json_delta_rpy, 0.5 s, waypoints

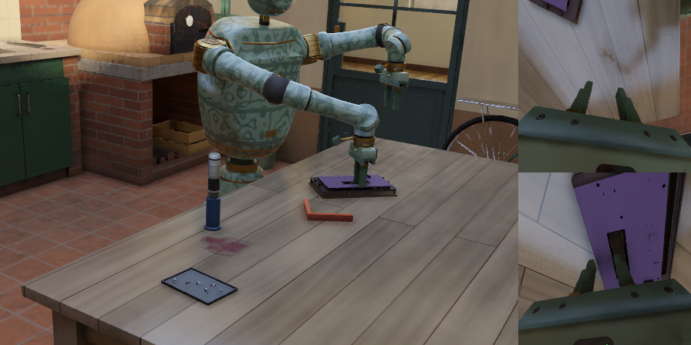R 583 -13 49, 0 0 -100, -87 50 0, 33. L 453 301 242, 0 -1 -100, -94 34 0, 43. Base. Camera 1784 -1608 692, -69 66 -30, 68 73 5

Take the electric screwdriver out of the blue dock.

{"right": {"position": {"x": -0.2, "y": -0.5, "z": 50.0}, "rotation": {"roll": 0.0, "pitch": -0.1, "yaw": 0.0}, "grip": 0.67}, "left": {"position": {"x": 0.1, "y": -0.1, "z": -0.1}}, "base": {"forward": 0.0, "left": 0.1, "turn_left": 0.0}}
